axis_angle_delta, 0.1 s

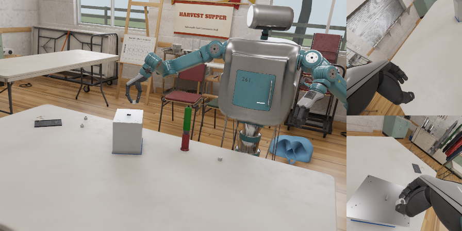R 436 -529 996, 16 18 -97, 17 -97 -15, 14, tips 15 30 125, 21 60 125, 4 59 125. L 436 259 1047, -1 0 -100, -94 35 1, 36, tips 15 -21 124, 21 -72 125, 4 -72 125. Base. Camera 1739 272 1459, -86 -38 -33, -43 90 7

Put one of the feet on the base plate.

right position: -0.1 -4.5 -1.1; rotation: -0.61 0.56 -0.56 8.9; gripper: 0.0; thumb: 0.1 0.7 -0.1; index: 0.0 -0.4 -0.1; middle: 0.0 -0.1 -0.1
left position: 0.0 0.0 0.0; rotation: -0.79 0.59 0.15 0.2; thumb: 0.0 0.0 0.0; index: 0.0 0.0 0.0; middle: 0.0 0.0 0.0
base: 0.0 0.0 0.0
